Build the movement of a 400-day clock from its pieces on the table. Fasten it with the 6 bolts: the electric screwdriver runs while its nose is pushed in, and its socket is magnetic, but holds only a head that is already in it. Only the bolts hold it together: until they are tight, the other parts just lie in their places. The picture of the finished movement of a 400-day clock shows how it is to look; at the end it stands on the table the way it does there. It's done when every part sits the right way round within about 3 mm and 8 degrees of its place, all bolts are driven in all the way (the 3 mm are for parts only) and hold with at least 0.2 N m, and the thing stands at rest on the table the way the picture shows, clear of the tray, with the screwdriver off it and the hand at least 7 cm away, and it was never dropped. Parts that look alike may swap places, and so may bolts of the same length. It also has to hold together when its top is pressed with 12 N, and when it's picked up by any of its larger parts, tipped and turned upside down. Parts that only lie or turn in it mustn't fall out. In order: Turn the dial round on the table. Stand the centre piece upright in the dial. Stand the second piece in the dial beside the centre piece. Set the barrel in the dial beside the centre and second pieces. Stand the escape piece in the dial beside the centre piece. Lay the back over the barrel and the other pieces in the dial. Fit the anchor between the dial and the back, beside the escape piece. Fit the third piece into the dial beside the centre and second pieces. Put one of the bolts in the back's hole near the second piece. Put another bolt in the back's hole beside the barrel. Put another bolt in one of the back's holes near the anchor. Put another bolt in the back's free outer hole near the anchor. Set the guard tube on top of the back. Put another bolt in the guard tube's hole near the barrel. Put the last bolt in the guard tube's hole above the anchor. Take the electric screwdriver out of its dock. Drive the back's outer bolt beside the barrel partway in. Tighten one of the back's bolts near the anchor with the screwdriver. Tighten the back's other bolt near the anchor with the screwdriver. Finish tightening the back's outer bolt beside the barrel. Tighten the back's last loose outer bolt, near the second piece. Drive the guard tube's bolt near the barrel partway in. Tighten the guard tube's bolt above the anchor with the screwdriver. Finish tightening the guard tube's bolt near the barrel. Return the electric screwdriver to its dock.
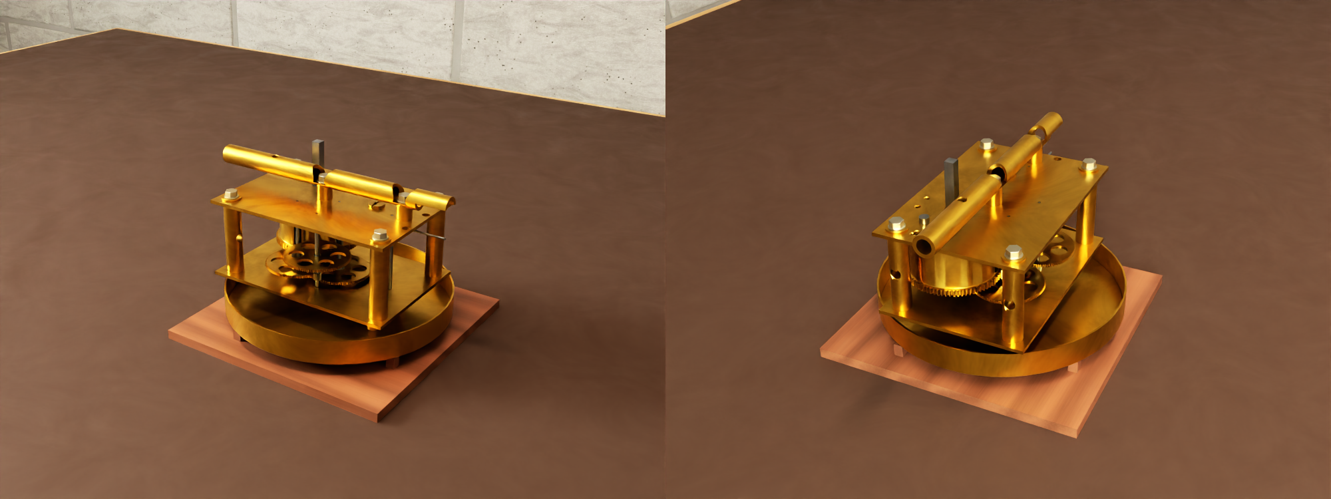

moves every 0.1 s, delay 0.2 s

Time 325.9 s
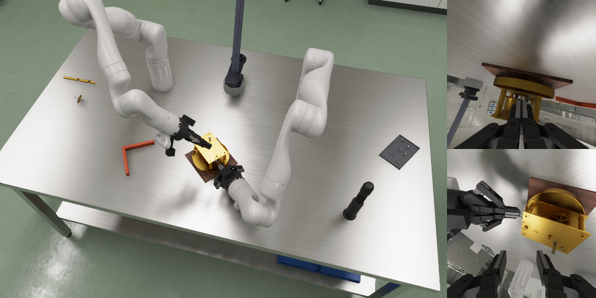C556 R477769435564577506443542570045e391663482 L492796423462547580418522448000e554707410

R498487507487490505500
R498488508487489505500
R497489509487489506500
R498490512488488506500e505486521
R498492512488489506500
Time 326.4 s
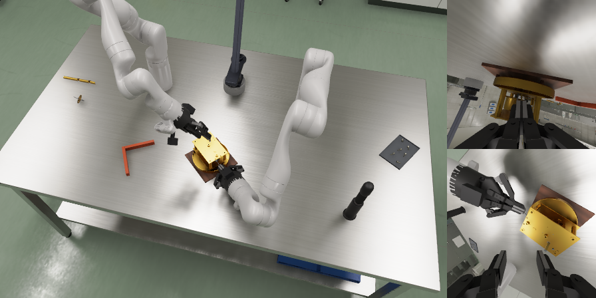C556 R475762438557582499427551546045e394655493 L492796423462547580418522448000e554707410

R498495514489489506500
R499497514489488506500
R497502514489488507500
R497505513489488507500
R499507514490488507500
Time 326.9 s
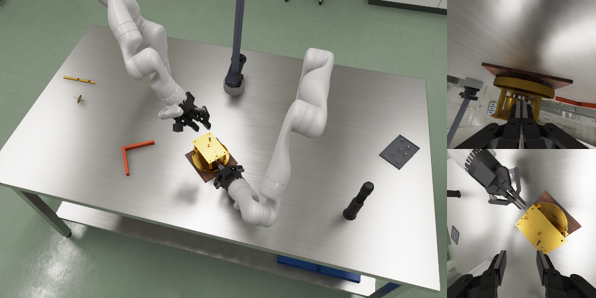C556 R474759445548587492415549518045e398648504 L492796423462547580418522448000e554707410

R498510512490488508500
R499511511490487508500
R498512509490487508500
R499513508490488508500
R499514507491488509500
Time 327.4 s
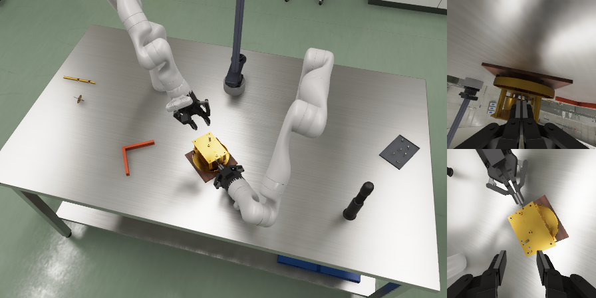C556 R473764451539591485408538489045e402644510 L492796423462547580418522448000e554707410

R499514506491487509500
R498514505492488509500
R499513504492489508500
R499513504493489509500
R498515504493488510500
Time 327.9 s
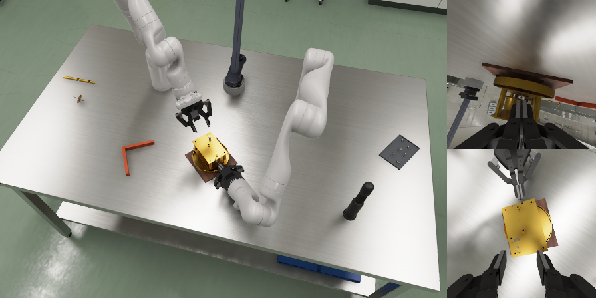C556 R472772454529593478409520463045e409642511 L492796423462547580418522448000e554707410

R499516503493488509500
R499517503494490507500
R500518502496494505500
R500519501
R500515500
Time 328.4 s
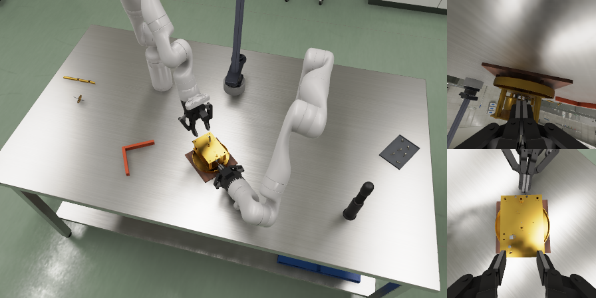C556 R472780455521594473417502445045e420642510 L492796423462547580418522448000e554707410

R499510500
R500504500
hold
hold
hold
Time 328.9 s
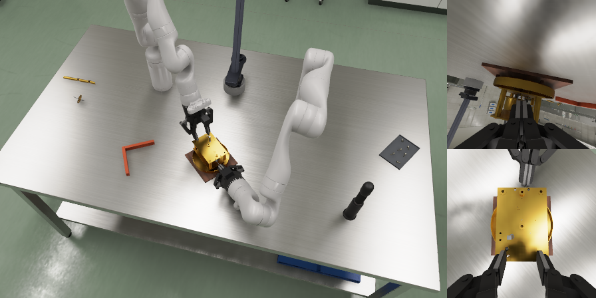C556 R472786455520594472417501444045e427644506 L492796423462547580418522448000e554707410

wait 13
R500501500
R500502500
R499503500
R499503500
R499503500
R500503500
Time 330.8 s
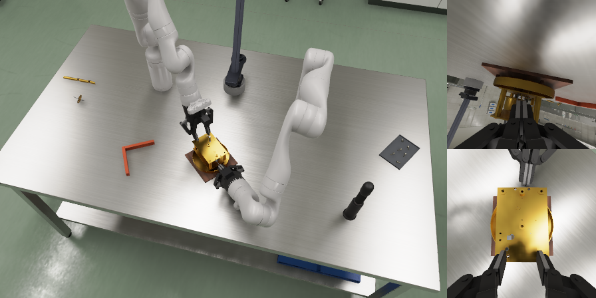C556 R472786455520594472417501444045e427644506 L492796423462547580418522448000e554707410

R500502500
R500502500
R500502500
R500503500
R500504500
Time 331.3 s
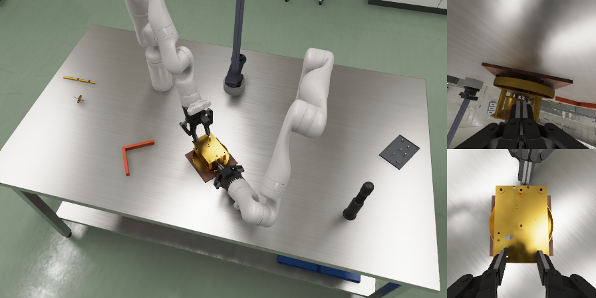C556 R472787455520594472417500444045e428644505 L492796423462547580418522448000e554707410

hold
R500505500
hold
R500506500
hold
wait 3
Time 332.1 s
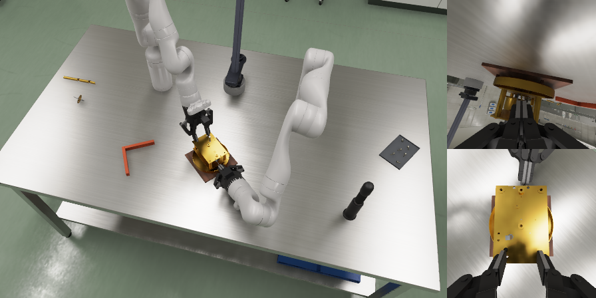C556 R472787455520594471417500444045e429644505 L492796423462547580418522448000e554707410

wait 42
L499500500499501499500
L499499500497502498500
L498498501496503497500
L498499501496504497500
L497499500497504497500
L498499501497504497500
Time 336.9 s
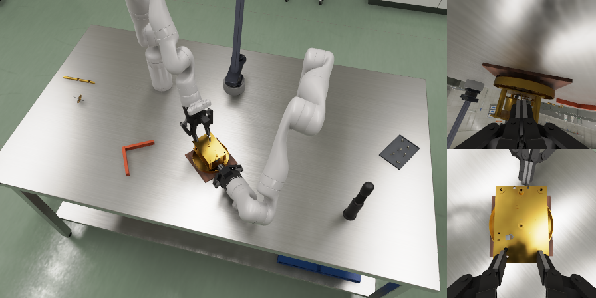C556 R472787455520594471417500444045e429644505 L492796423465550579417522449000e552705412

L498499501496503497500
L497499501496503497500
L497499501496503496500
L498498501496503496500
L498498502495503497500
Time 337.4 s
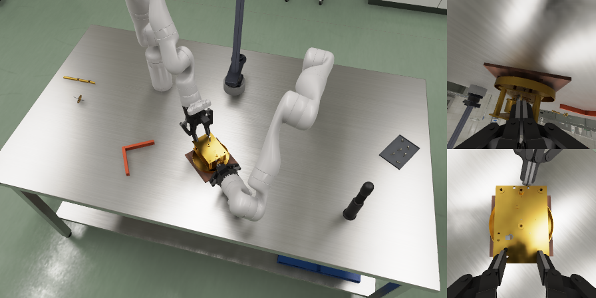C556 R472787455520594471417500444045e429644505 L491795423473557577415524453000e547702414

L499498502495502498500
L499498502495501498500
L499499502495501498500
L499499502495501498500
L499499502495500499500
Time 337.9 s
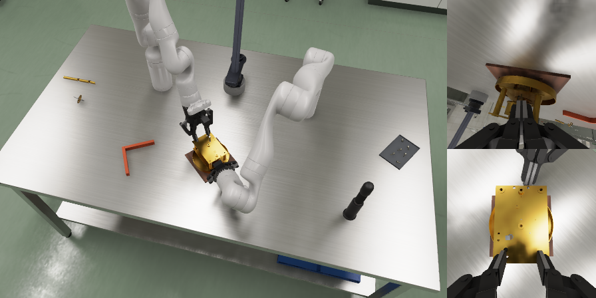C556 R472787455520594471417500444045e429644505 L490794424479565573415524454000e543696419

L500499502495500499500
L500498502494501500500
L500498503494501500500
L500498503494500501500
L500499503494500502500
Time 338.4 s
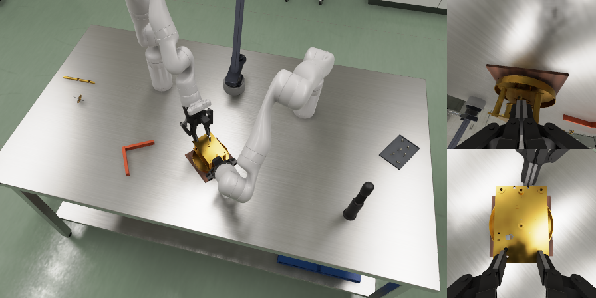C556 R472787455520594471417500444045e429644505 L489793425481572567415522453000e541689423

L501499503494499503500
L502499503495498503500
L502499503495497503500
L502499503496497503500
L502500503496497503500
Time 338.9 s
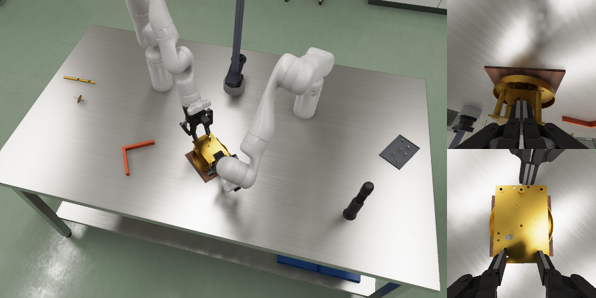C556 R472787455520594471417500444045e429644505 L490792426478578558415514450000e544680429

L502500502497497503500
L502500502497497504500
L503500502498497504500
L503500502498497504500
L501500501498498503500
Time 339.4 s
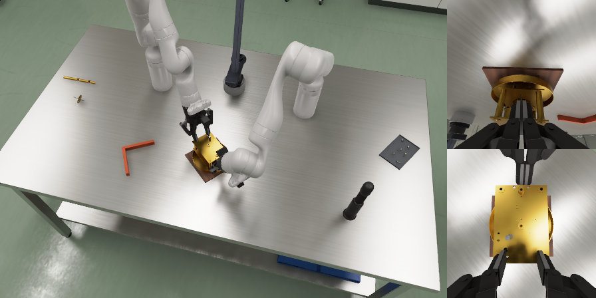C556 R472787455520594471417500444045e429644505 L491792427471581551417505445000e549673432

hold
L500500500
hold
hold
hold
Le495498504
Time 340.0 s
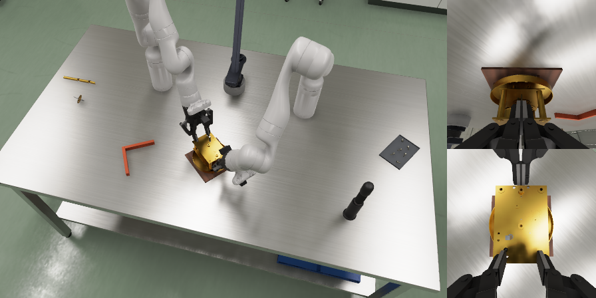C556 R472787455520594471417500444045e429644505 L492792427466581548418500442000e552671433

hold
hold
hold
hold
hold
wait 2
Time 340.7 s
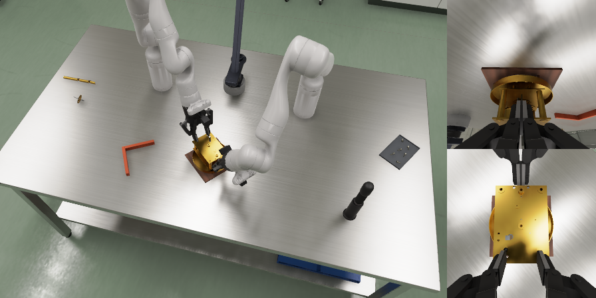C556 R472787455520594471417500444045e429644505 L492791427466581548418500442000e551670434

hold
hold
L500501500500499500500
hold
hold
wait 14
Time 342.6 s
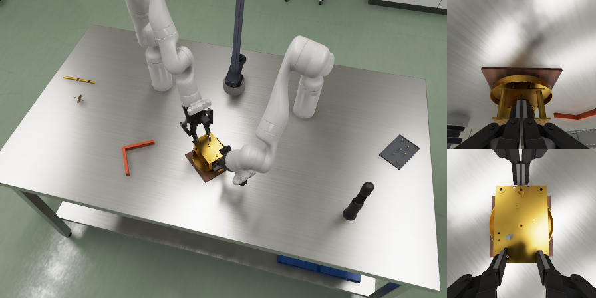C556 R472787455520594471417500444045e429644505 L492792427465581548419500441000e551670434

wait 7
R500505501
R500504501
R500502501
R500500501
R500497500
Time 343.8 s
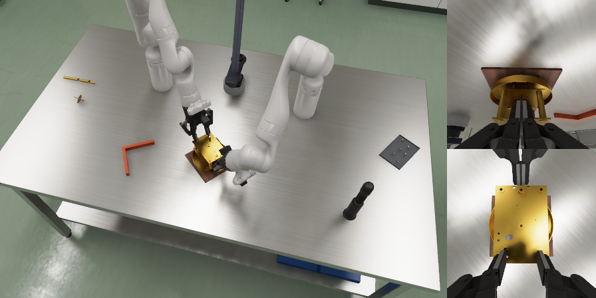C556 R472787455520594471417500444045e429644505 L492792427465581548419500441000e551670434

R500495500
R500495499
R500498500
hold
hold
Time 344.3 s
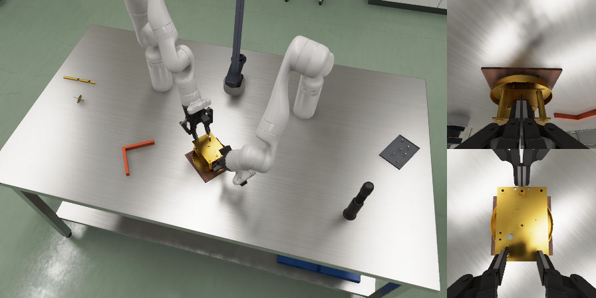C556 R472786455520594472417501444045e427644506 L492792427465581548419500441000e551670434

hold
hold
hold
Re504499503
hold
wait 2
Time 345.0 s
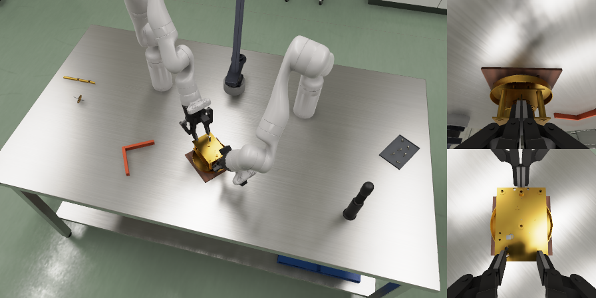C556 R472786455520594472417501444045e427644506 L492792427465581548419500441000e551670434

L499500501499500499500
hold
L499500501499500499500
hold
hold
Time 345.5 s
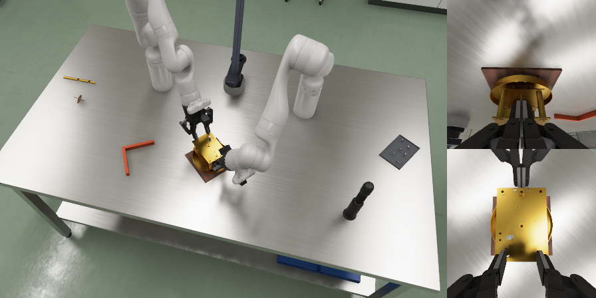C556 R472786455520594472417501444045e428643507 L492791427466581547419500441000e550670434

hold
hold
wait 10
L500500501500500500514
L500500501500500500503
hold
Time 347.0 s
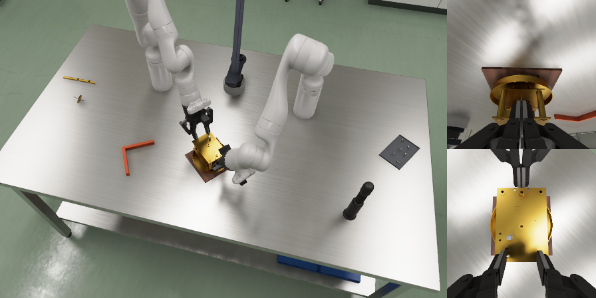C556 R472786455520594472417501444045e428643507 L492791428467582547419501441000e550670435

hold
hold
L500500499
hold
hold
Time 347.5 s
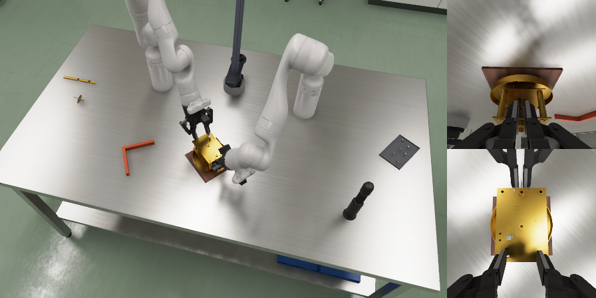C556 R472786455520594472417501444045e428643507 L492791428467582547419501441008e550669435

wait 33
R500499500 L500500499
R500496500 L502500498
R500491500 L504500495
R500483500 L507500490
R497477498500499500516 L509500485
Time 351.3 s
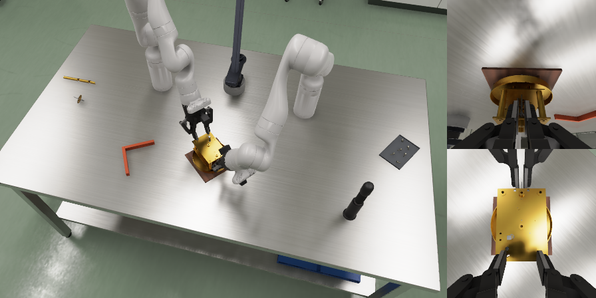C556 R472785455520594472417501444045e427643507 L492791427467582547419501441008e550670435

R489471496500497501500 L512500481
R481473495500495501500 L513500482
R475478494499494501500 L508500488
R471485495500493501500 L503501495
R469486494499492501500 L501501498
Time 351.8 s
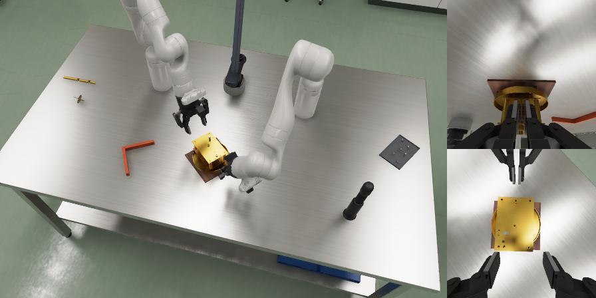C556 R466772453520594472420499440060e417640516 L497791419467582547419501441008e553672432

R467488496499492501500
R466490499499492502500
R465491501500492502500
R465491502500492501500
R464491504499492501500
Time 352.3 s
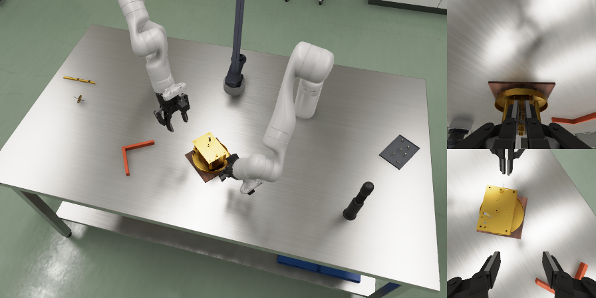C556 R450765452521594472429495430061e406639525 L498792419467582547419501441008e553672431

R463492506499491501500e480502520
R461493508499491502500
R460495509499491502500
R457495511499490502500
R454496513499490502500e471508522
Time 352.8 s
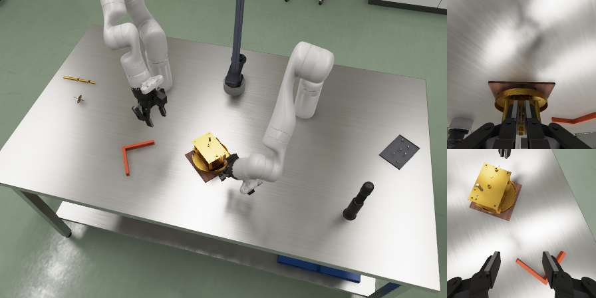C556 R431760454522594473441491420061e397639536 L498792419467582547419501441008e553672431

R452496514498489502500
R451497516498489502500
R451499518499489502500
R452501520499489502500
R452502521498489502500
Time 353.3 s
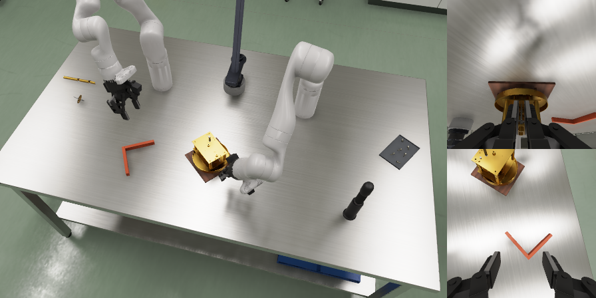C556 R407758461523594474458486410061e383642549 L498792419467582547419501441008e553672431

R452503523498489502500
R453504524498488502500
R453505525499488502500
R454507526499489502500
R455508526498489502500
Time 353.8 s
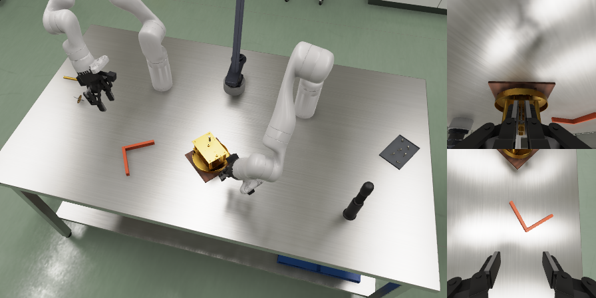C556 R383759472526593475478481404061e368652564 L498792419467582547419501441008e553672431

R456509527498489502500
R457510528498489503500
R457512529498488503500
R457513531498488502500
R458515532498488502500
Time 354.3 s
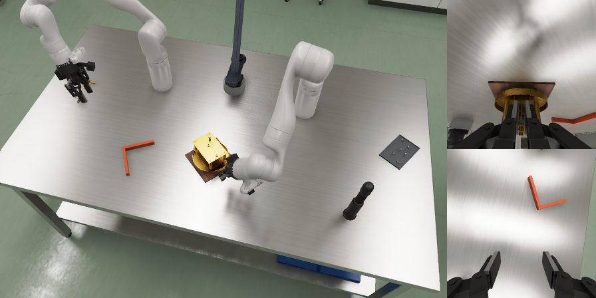C556 R360763486527593476498476403061e356665578 L498792419467582547419501441008e553672431

R460518533498489502500
R463521534498489502500
R465523536498488502500
R468525537498488502500
R471528538498488502500
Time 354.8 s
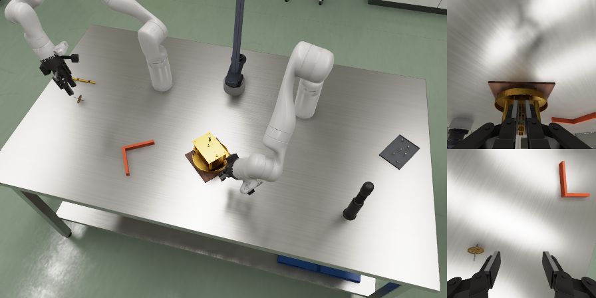C556 R339771502529593477519471406061e348681592 L498792419467582547419501441008e553672431

R476530538498488502500
R481530535498489502500
R487524526498492502500
R493516516499495501500
R497507507500498501500
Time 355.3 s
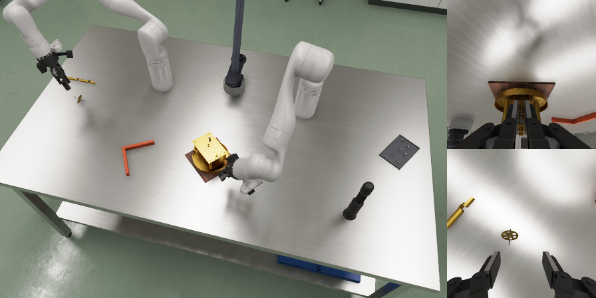C556 R327785521531593479539467414061e344697603 L498792419467582547419501441008e553672431

hold
R500500500
hold
hold
R500500500
hold
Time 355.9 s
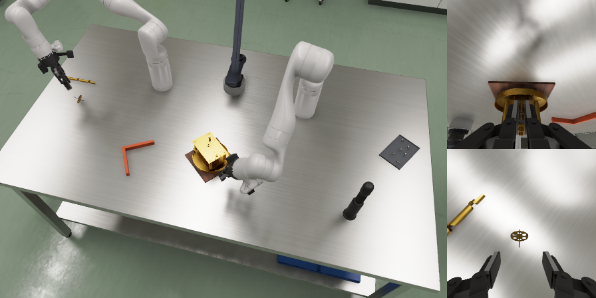C556 R325788524530593479542467415061e345700606 L498792419467582547419501441008e553672431

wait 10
Re501496499
hold
hold
hold
hold
hold
hold
R501503500500500500492
R504511499
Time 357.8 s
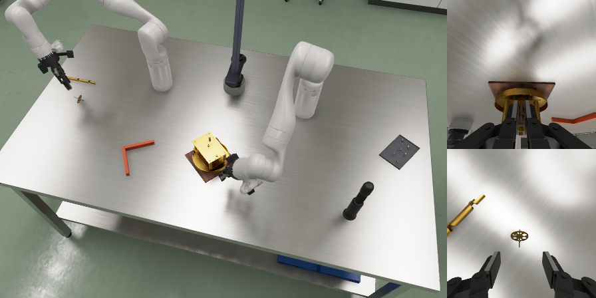C556 R325788524530593479542468415061e345699605 L498792419467582547419501441008e553672431

R507520498500501500500
R508526497
R508527496
R508524496
R507519496
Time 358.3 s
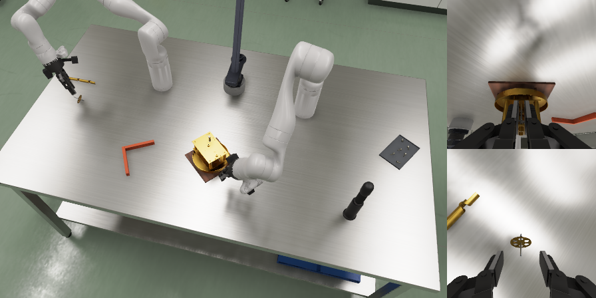C556 R328797523530593479541468415053e344702606 L498792419467582547419501441008e553672431

R505514497
R503510498
R501505499
R501503499500500500460
R501501500500500500460
